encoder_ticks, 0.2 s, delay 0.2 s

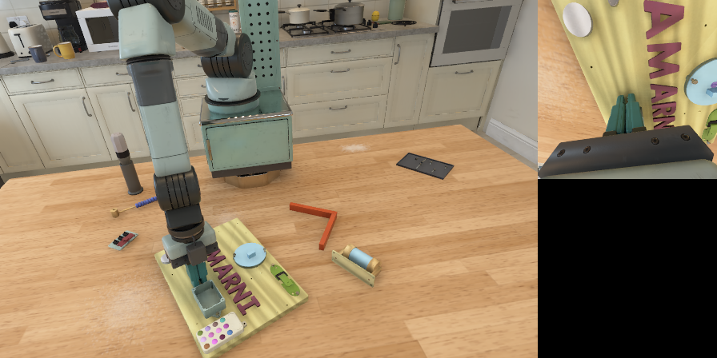R joints 23 57 9 108 -30 11 -14, 458 -150 29, 11 0 -99, -41 91 -5, 6. Camera 945 -31 575, -84 8 -54, 13 99 -7
2306,2693,2151,3275,1708,2176,1894,6

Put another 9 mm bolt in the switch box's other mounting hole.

2306,2693,2151,3275,1708,2176,1894,21
